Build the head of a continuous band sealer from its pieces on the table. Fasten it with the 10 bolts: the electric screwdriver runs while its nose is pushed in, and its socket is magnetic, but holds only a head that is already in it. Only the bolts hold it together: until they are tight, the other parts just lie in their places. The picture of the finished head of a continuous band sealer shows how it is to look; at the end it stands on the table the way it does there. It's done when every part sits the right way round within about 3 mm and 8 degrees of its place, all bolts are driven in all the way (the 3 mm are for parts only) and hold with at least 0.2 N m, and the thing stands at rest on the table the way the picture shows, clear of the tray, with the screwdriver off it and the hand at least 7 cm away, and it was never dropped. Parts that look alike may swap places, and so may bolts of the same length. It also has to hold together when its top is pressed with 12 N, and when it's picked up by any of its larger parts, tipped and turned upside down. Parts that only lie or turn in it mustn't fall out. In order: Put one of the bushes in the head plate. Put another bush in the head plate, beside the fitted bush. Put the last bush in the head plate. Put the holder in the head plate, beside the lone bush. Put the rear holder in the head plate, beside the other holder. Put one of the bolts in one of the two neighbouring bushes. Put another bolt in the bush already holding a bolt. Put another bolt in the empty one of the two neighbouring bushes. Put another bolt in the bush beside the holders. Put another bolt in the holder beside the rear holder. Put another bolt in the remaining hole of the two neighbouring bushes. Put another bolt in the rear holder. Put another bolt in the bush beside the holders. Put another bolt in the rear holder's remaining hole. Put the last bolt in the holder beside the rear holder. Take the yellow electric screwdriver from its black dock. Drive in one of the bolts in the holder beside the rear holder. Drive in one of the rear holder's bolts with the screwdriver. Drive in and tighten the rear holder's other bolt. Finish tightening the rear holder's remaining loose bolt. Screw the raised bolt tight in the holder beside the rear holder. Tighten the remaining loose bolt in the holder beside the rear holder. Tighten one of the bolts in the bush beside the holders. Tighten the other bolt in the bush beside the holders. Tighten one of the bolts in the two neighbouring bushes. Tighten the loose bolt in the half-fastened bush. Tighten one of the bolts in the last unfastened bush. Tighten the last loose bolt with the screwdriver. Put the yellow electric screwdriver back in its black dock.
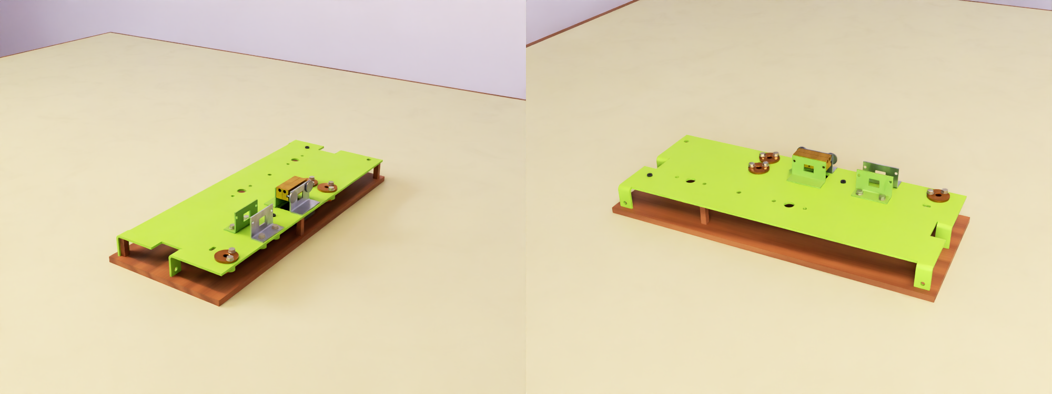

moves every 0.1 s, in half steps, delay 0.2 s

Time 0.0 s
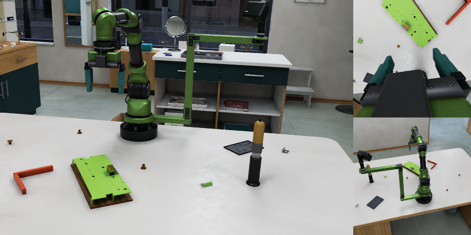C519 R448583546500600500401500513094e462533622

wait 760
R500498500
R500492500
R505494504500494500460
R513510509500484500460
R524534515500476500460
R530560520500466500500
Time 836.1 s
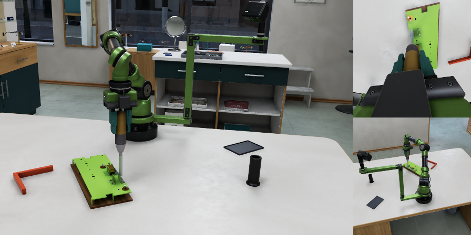C519 R462610527500600500409500458035e445548603

R501476496
R501486496
hold
hold
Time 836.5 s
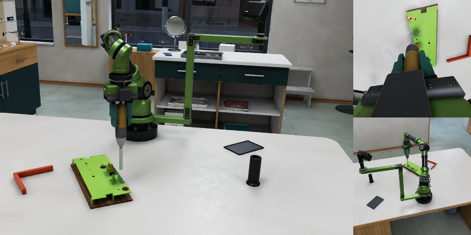C519 R463604527500600500409500458035e446548603

hold
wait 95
R499500502
R499506507
R498512509
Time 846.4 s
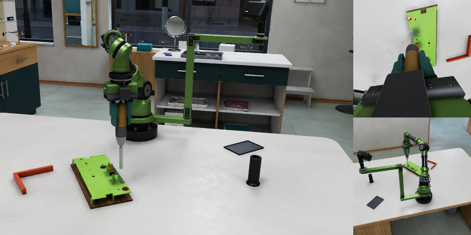C519 R463603527500600500409500458035e446548603

R499516504
R500518500
R500522500
R500518500
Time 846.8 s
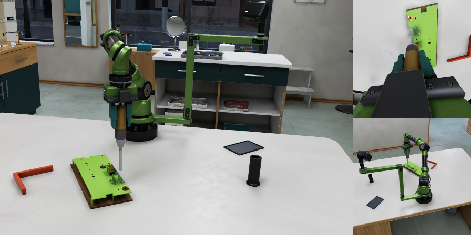C519 R463606528500600500409500458035e445547604

R500512500
R500506500
R499504502
R499502502
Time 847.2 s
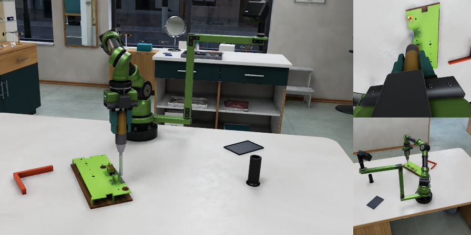C519 R463610528500600500409500458035e445548603

R500500500
hold
hold
hold
hold
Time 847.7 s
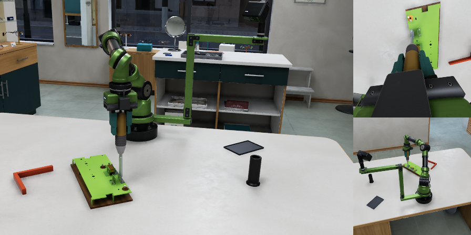C519 R463611528500600500409500458035e444548603

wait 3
R500502500
R498502499
R500500497
R500498497
R500498497
hold
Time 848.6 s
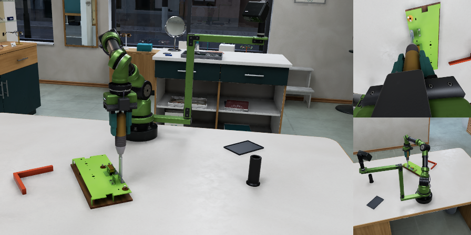C519 R462612528500600500409500458035e444548603

hold
R500502497
R500508500
R500512500
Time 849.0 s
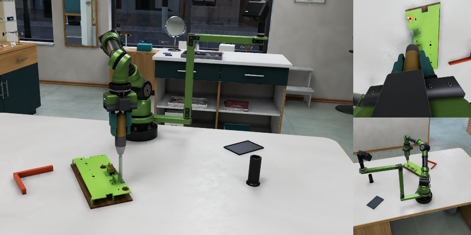C519 R462612527500600500409500458035e444549603

R500512500
hold
R498510499
hold
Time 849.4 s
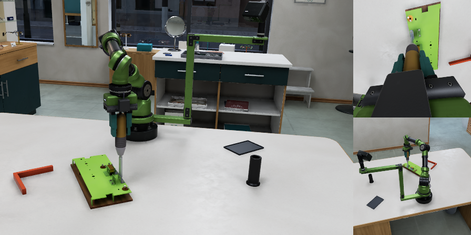C519 R462613527500600500409500458035e444549602

hold
hold
hold
hold
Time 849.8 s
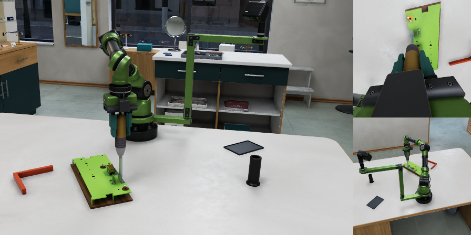C519 R462613527500600501409500458035e444549602

hold
hold
hold
hold
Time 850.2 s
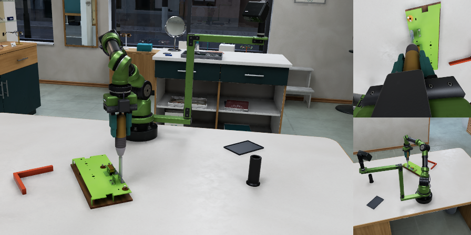C519 R462613527500600501409500458035e444549602

hold
hold
hold
hold
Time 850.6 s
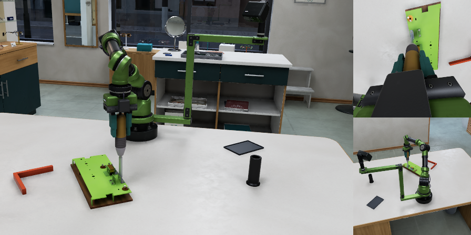C519 R462613527500600501409500458035e444549602

R499500502
R499492502
R500492503
R500494503
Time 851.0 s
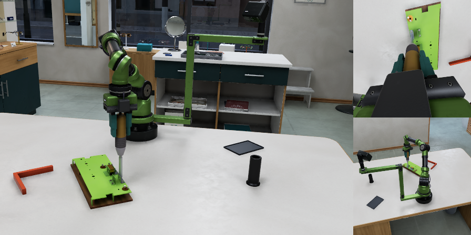C519 R462612527500600500409500458035e444549603

hold
R499496502
hold
R500496500
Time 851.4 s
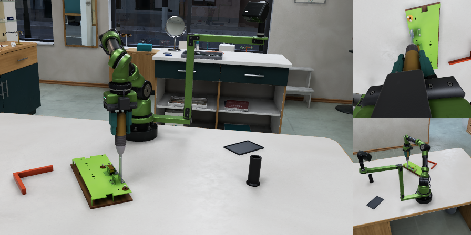C519 R462611528500600500409500458035e444548603

hold
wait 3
R500500500
R501502498
R501502498
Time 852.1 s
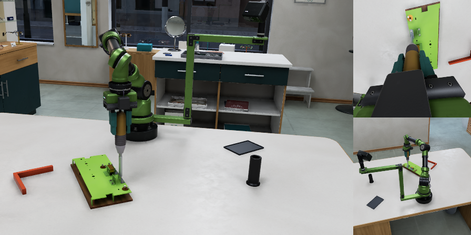C519 R462611528500600500409500458035e444548603

R500500497
R500498497
R500498497
hold
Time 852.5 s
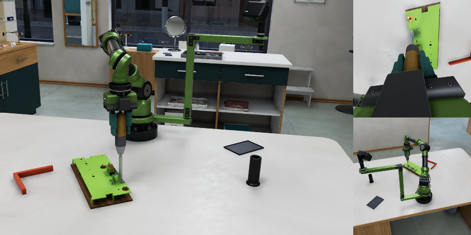C519 R462612527500600500409500458035e444548603

hold
R501502498
R501510498
R501514498
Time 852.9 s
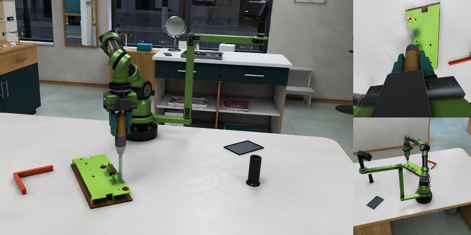C519 R462612527500600500409500458035e445549603

hold
R500510500
hold
hold
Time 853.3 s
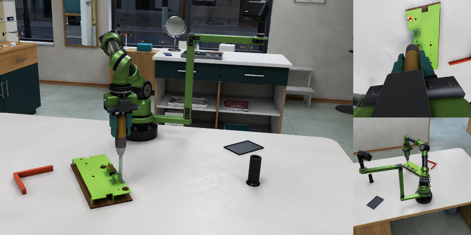C519 R463613527500600501409500459035e445549602

hold
hold
hold
hold
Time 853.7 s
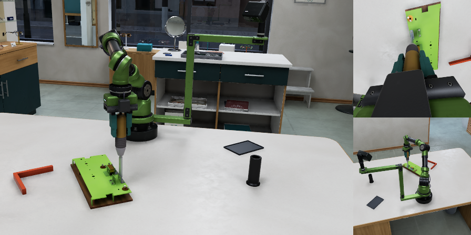C519 R463613527500600500409500458035e445549602

hold
hold
hold
hold
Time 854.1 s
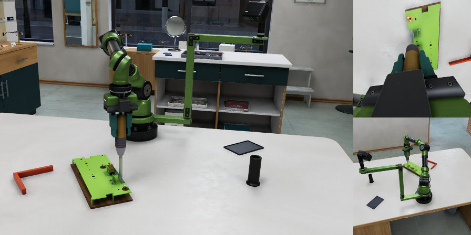C519 R463613527500600501409500458035e445549602

hold
hold
hold
R501506498
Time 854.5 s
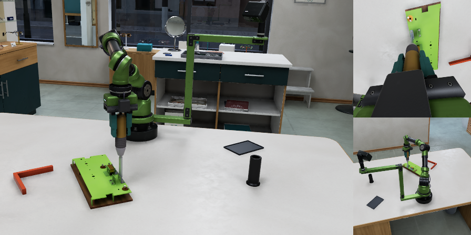C519 R463613527500600501409500458035e445549602

R500498500
R500492503
R500492503
R500492503
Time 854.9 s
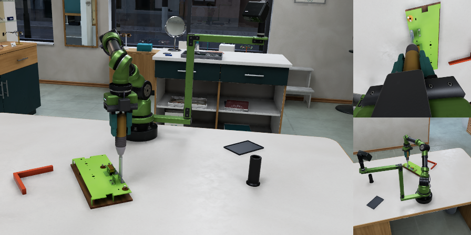C519 R463612527500600500409500458035e445549602

R499494502
hold
hold
hold
hold
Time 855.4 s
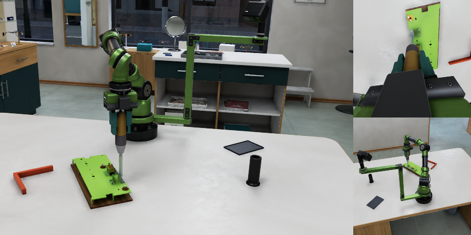C519 R463611528500600500409500458035e445548603

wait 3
R500500500
R500504500
hold
R500500497
R500498497
R500498497
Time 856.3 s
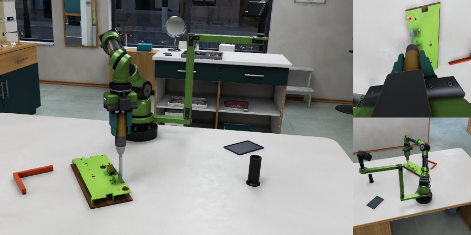C519 R462612528500600500409500458035e445548603

R500498497
hold
R500504500
R500512500
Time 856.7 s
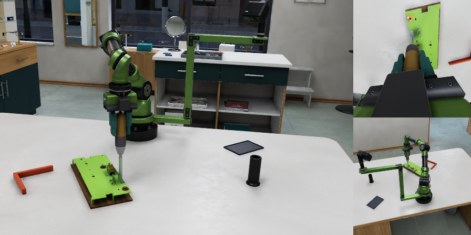C519 R462612527500600500409500458035e445548603

hold
R498510499
R498510499
hold
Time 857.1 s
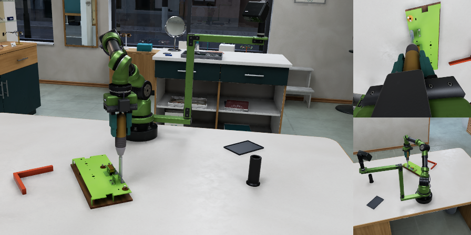C519 R462613527500600500409500458035e445549602

hold
hold
hold
hold
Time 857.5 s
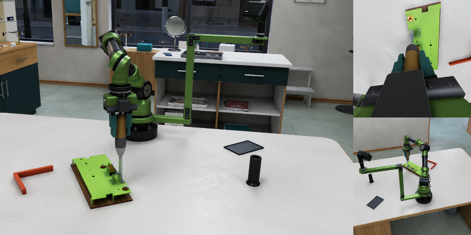C519 R462613527500600501409500458035e445549602

R500510500
hold
hold
hold
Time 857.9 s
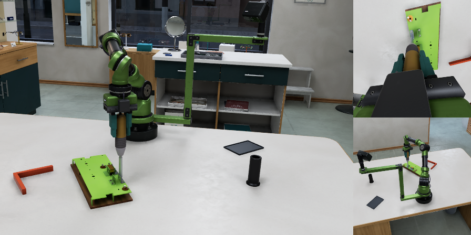C519 R462613527500600500409500458035e445549602

hold
hold
hold
hold
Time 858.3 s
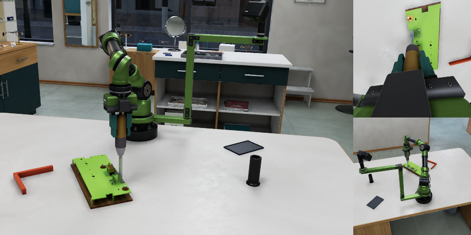C519 R463613527500600500409500458035e445549603

R498504499
R498496499
R500498500
R500508500
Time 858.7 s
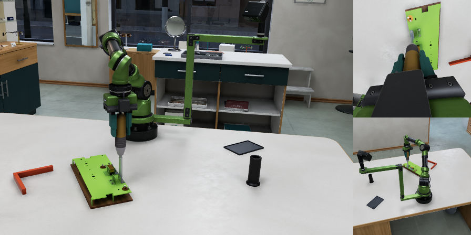C519 R462612527500600500409500458035e445549603

R499510502
hold
R498508499
hold
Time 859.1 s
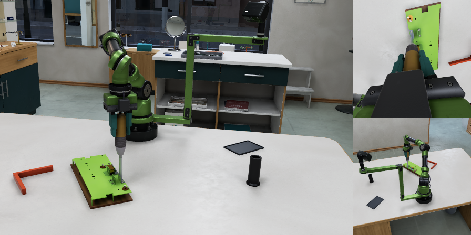C519 R462612527500600500409500458035e445548603

hold
R500506497
hold
hold
